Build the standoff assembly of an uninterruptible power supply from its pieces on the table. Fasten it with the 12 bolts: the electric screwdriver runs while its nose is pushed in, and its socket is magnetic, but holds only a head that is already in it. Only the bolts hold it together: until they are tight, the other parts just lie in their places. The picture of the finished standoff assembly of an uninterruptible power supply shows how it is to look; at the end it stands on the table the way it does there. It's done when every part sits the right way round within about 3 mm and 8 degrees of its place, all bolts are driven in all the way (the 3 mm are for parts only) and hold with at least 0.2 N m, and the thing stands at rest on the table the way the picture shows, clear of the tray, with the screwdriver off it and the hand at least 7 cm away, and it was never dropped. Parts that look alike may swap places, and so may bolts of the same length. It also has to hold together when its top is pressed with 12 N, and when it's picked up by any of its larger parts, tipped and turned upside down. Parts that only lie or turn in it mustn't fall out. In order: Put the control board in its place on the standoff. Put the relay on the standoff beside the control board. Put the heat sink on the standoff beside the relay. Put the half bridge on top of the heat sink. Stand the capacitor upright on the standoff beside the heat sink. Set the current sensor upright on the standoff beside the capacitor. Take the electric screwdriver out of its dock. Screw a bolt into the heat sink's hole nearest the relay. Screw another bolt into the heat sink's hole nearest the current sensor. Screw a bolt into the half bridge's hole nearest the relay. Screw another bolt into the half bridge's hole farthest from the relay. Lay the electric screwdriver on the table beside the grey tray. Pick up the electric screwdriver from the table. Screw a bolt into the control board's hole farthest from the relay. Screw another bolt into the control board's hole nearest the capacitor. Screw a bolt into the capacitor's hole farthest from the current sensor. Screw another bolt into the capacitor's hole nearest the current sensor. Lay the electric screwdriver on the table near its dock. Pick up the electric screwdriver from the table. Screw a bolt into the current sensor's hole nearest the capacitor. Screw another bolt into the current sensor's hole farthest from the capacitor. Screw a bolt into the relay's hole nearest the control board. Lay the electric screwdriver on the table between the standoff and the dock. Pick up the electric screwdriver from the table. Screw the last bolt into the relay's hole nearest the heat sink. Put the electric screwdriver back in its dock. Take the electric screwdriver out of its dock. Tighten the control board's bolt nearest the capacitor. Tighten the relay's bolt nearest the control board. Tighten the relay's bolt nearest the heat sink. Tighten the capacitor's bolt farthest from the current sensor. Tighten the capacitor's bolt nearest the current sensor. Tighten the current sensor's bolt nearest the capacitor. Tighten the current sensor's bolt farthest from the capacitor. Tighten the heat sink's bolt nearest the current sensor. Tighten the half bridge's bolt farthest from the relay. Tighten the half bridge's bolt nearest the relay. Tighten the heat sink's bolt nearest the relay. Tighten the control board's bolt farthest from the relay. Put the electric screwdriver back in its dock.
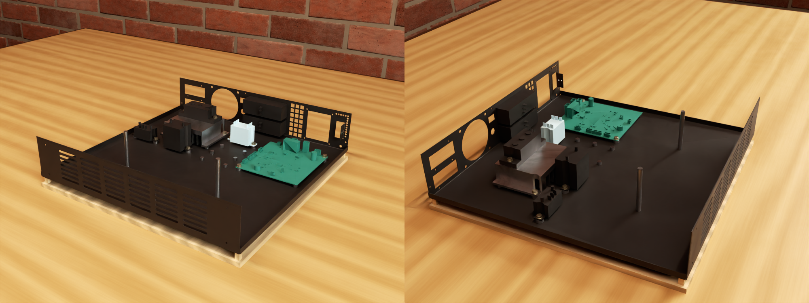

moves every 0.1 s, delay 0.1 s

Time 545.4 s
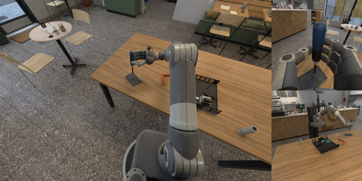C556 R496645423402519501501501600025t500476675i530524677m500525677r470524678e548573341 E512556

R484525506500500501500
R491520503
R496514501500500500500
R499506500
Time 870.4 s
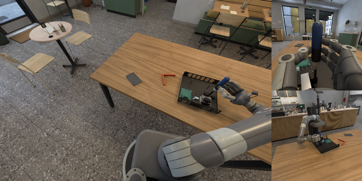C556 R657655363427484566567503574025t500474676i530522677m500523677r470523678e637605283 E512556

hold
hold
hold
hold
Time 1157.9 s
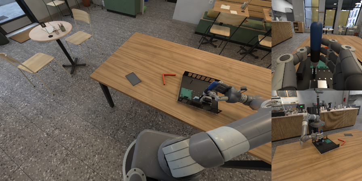C556 R635656357408499539539503592026t500471675i530520677m500520678r470520678e634596285 E512556

hold
Rm500485494
hold
hold
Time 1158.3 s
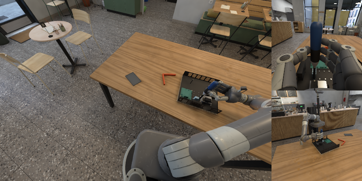C556 R635656357408500539539503592026t500471675i530520677m500520678r470520678e634595285 E512556

hold
hold
hold
hold
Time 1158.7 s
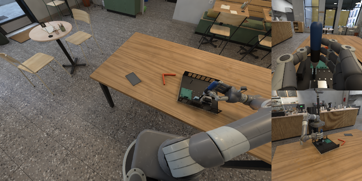C556 R635656357408500539539503592026t500471675i530520677m500520678r470520678e634595285 E512556

hold
hold
hold
hold
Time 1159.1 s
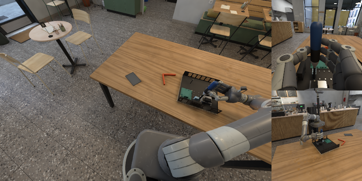C556 R635656357408500539539503592026t500471675i530520677m500520678r470520678e634595285 E512556

hold
hold
hold
hold
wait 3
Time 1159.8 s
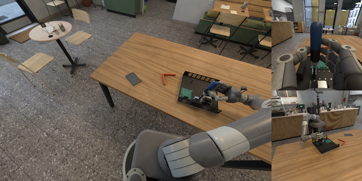C556 R635656357408500539539503592026t500471675i530520677m500520678r470520678e634595285 E512556

hold
hold
hold
hold
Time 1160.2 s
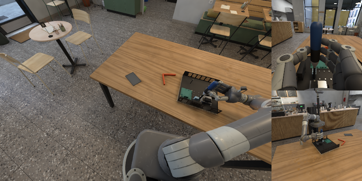C556 R635656357408500539539503592026t500471675i530520677m500520678r470520678e634595285 E512556

hold
hold
hold
hold
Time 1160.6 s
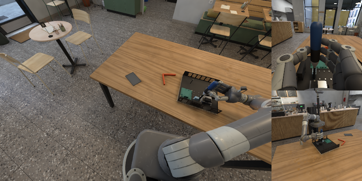C556 R635656357408500539539503592026t500471675i530520677m500520678r470520678e634595285 E512556

hold
hold
hold
hold
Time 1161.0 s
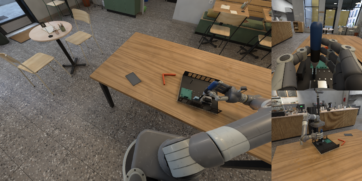C556 R635656357408500539539503592026t500471675i530520677m500520678r470520678e634595285 E512556

hold
hold
hold
hold
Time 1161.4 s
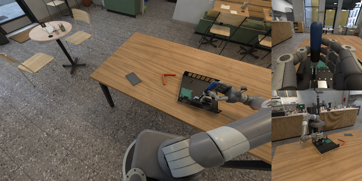C556 R635656357408500539539503592026t500471675i530520677m500520678r470520678e634595285 E512556

hold
hold
hold
hold
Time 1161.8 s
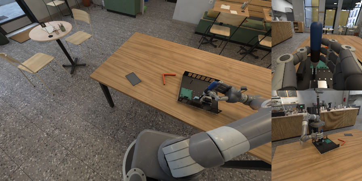C556 R635656357408500539539503592026t500471675i530520677m500520678r470520678e634595285 E512556

hold
hold
hold
hold
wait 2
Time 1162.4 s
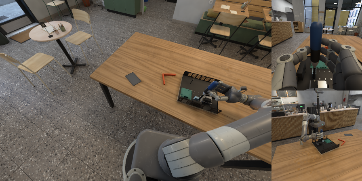C556 R635656357408500539539503592026t500471675i530520677m500520678r470520678e634595285 E512556

hold
hold
hold
hold
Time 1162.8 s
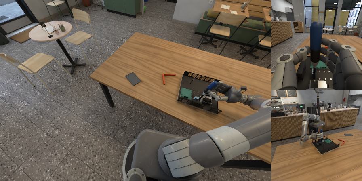C556 R635656357408500539539503592026t500471675i530520677m500520678r470520678e634595285 E512556

hold
E497500
E479501
E449502
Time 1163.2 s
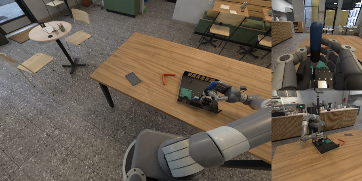C556 R634656359407500538538503593026t500471675i530520677m500520678r470520678e634595286 E512556

E418502
E398503
E397503
E415503
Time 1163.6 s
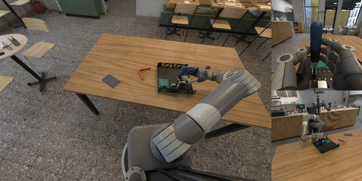C557 R585656397400500504504503600026t500471675i530520677m500520678r470520678e609595329 E492557

E448501
hold
hold
hold
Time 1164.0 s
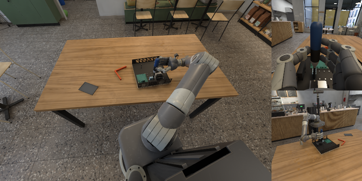C557 R545655412402500481481503598026t500471675i530520677m500520678r470520678e584595351 E478557

hold
hold
hold
hold
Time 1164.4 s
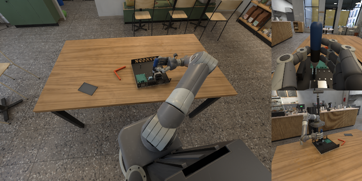C557 R544655412402500481481503598026t500471675i530520677m500520678r470520678e584595352 E478557

hold
hold
hold
hold
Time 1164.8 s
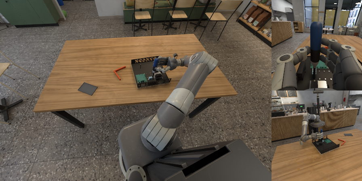C557 R544655412402500481481503598026t500471675i530520677m500520678r470520678e584595352 E478557

Ri500490497
hold
hold
hold
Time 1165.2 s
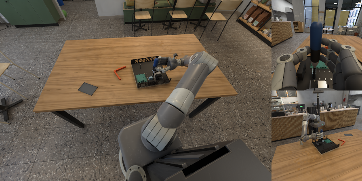C557 R544655412402500481481503598026t500471675i530520678m500520678r470520678e584595352 E478557

hold
hold
hold
hold
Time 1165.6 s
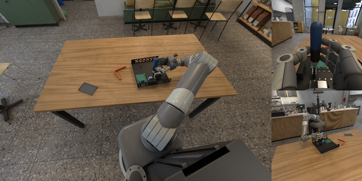C557 R544655412402500481481503598026t500471675i530520678m500520678r470520678e584595352 E478557

R500500500
hold
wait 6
R500498499
R500496499
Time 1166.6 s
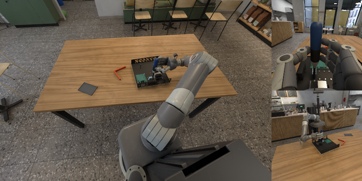C557 R544655412402500480480503598026t500471675i530520678m500520678r470520678e584595352 E478557

R500492500
R500486501
R500481500
R501476500
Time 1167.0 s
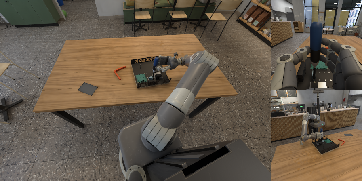C557 R544651412402500481481503598026t500471675i530520678m500520678r470520678e583591350 E478557

R501471500
R501466500
R501463500
R506465498500501499500
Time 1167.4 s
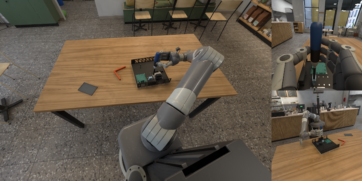C557 R545638412402500481481503598026t500471675i530520678m500520678r470520678e583583347 E478557

R514470497500504497500e504478484
R525477495500507494500
R535484492500511492500
R542491490499515491500
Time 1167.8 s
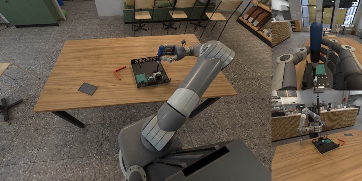C557 R553627411401507489489504599026t500471675i530520678m500520678r470520678e584572338 E478557

R548496488499518491500
R551498487500519492500
R552499487501520494500
R551500486501520495500
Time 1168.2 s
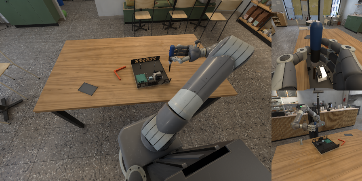C557 R571625406402518512513505599026t500471675i530520678m500520678r470520678e584564330 E478557

R549500484501520497500
R548499483502520500500i500489497e503490482
R548498483503520502500
R548499484504519504500i500489496
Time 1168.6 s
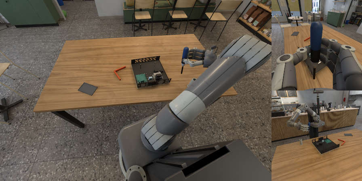C557 R593625400412521542543502590026t500471675i530520678m500520678r470520678e586558321 E478557

R548500483504519505500
R547501484505518506500
R542502485506516507500
R535505487505512507500
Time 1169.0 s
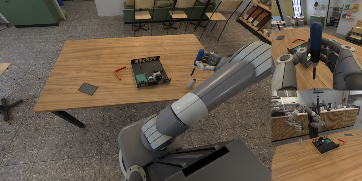C557 R615625393426512566567500574026t500471675i530520678m500520678r470520678e592559314 E478557

R525508491504509506500
R515509495503506504500
R506507498
R502504499
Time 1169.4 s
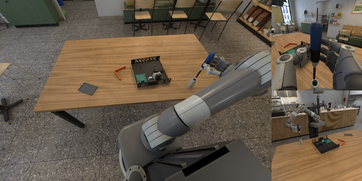C557 R627629388436501577577502564026t500471675i530520678m500520678r470520678e599565310 E478557

hold
hold
hold
hold
hold
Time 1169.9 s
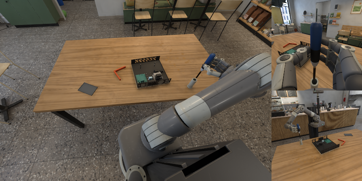C557 R627630388436501577577502564026t500471675i530520678m500520678r470520678e599566310 E478557

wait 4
Rr500488496
hold
Ri500489496
hold
hold
hold
R500501500
R500504501
R501509501
R500514502501501500500
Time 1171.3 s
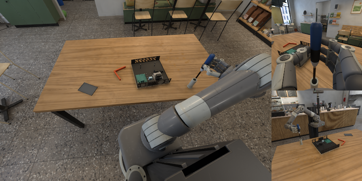C557 R627631389436501577577502564026t500471675i530520678m500520678r470520678e599566310 E478557

R500517501
R499519501
R500522500
R500526500
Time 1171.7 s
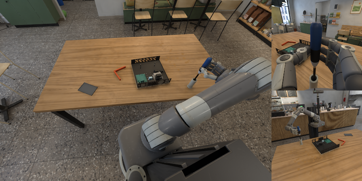C557 R627640389437500577577502563026t500471675i530520678m500520678r470520678e602571311 E478557

R500528500
R499528500
R500525500
R500519499
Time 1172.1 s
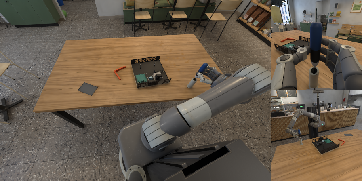C557 R627653389437500577577502563026t500471675i530520678m500520678r470520678e607581312 E478557

R500514499e502510505
R500510499
R500506500
R501504500
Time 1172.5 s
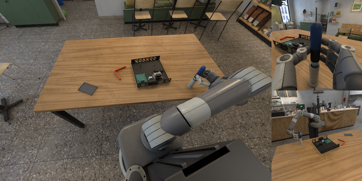C557 R628658389437500578578502563026t500471675i530520678m500519678r470520678e608584314 E478557

R500504500
R500503500
Ri500488496
R500501500
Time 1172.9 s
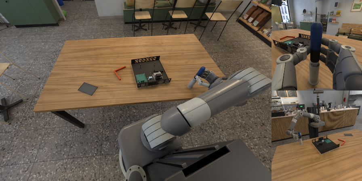C557 R628659389437501578578502563025t500470675i530520678m500519678r470519677e608585314 E478557

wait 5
Rt500518494i500491497m500489496r500491497
Rt500506498i500497499m500496499r500497499
Rt500499500i500501500m500501500r500501500
Rt500498500i500502500m500502500r500502500
Rt500498500i500504500m500504500r500504500
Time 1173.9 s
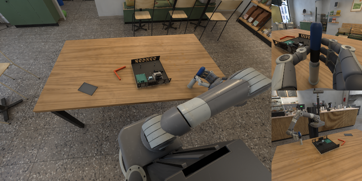C557 R628660389437501578578502563029t500468675i530521678m500520678r470520678e608585314 E478557

Rt500497500i500504500m500504500r500505500
R499500500t500491500i500513500m500513500r500512500
Rt500492500i500511500m500511500r500511500
Rt500496500i500508500
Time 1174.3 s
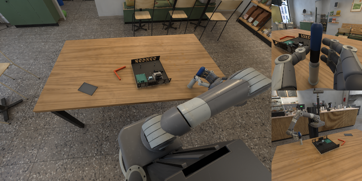C557 R628660389437501578578502563042t500463676i530529678m500528678r470528678e608585314 E478557

Rt500501500
R500500500499500499500t500498500i500506500m500507500r500507500
R499498499495500496500m500506500
R498496499490499492500
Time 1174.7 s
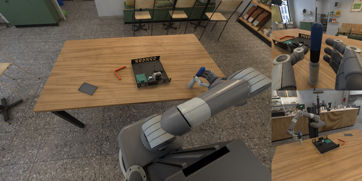C557 R628660389437503578578502563052t500461676i530536678m500536678r470536678e607583315 E478557

R497493500483499486500
R496491501478500481500
R496489501476500479500
R497489501475499479500
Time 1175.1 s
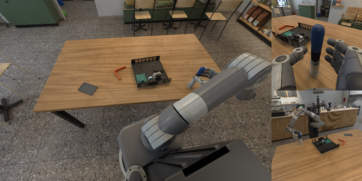C557 R627658389440531573578502563057t500459675i530539678m500539678r470539678e596570320 E478557

R498489502475499479500
R497489503475500479500
R496489503474500479500
R496489503474500479500
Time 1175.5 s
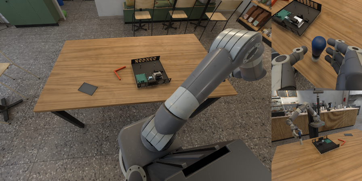C557 R626653389455571554578501562057t500459675i530539678m500539678r470539678e575553328 E478557

R496491504475499479500
R496493504474499479500e453496523
R496496505474500479500
R496498506474499479500
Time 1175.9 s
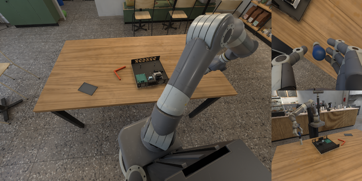C557 R625649390481596522579501562057t500459675i530539678m500539678r470539678e554548336 E478557

R496500504474499479500
R497501504475500479500
R497501504479500483500
R498501503484499488500
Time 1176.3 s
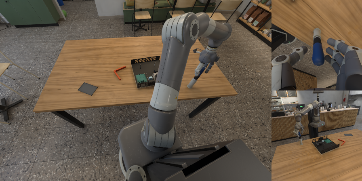C557 R624649392512598485579500561057t500459675i530539678m500539678r470539678e538554348 E478557

R499502501491499493500
R499502500
hold
hold
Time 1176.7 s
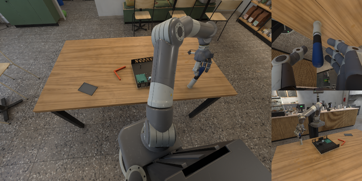C557 R623649392523593471579500562057t500459675i530539678m500539678r470539678e532560353 E478557

hold
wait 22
Rt500503500i500497500m500497500r500497500
R501500500t500505500r500498500
R503500500t500512498i500493499m500494499r500494499
